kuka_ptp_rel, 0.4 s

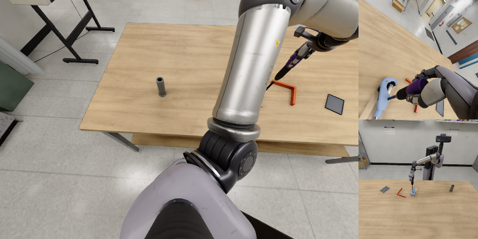R joints 142 31 -101 91 -103 52 126, 128 -670 220, 7 5 -100, 21 -98 -4, 26, tips 11 17 105, 20 54 105, 6 58 105, -8 36 47. Torso joints 668. Base. Head -40 64. Camera 97 -42 559, 34 -28 -90, -64 -77 0

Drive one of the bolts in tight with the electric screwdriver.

PTP_REL {A1 0.01, A2 -0.03, A3 -0.01, A4 0.05, A5 0.02, A6 0.00, A7 -0.03}
GRIP(11.0)
SET_index({index_x 0.0, index_y -1.2, index_z -0.8})
